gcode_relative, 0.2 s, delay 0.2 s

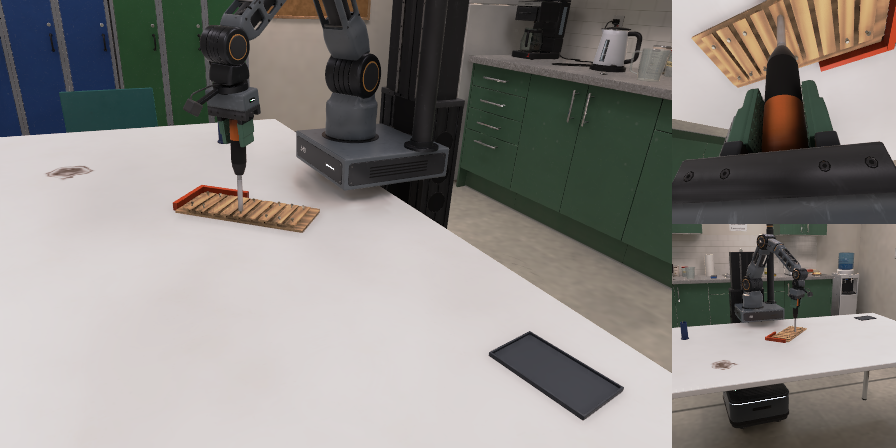R 430 180 190, -12 -9 -99, 59 -81 0, 33. Base. Camera 726 1208 469, -42 -81 -41, -89 45 3

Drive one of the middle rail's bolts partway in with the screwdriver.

G91 G1 X0.0 Y0.2 Z-1.8 A0.0 B0.0 C0.0 S0.1
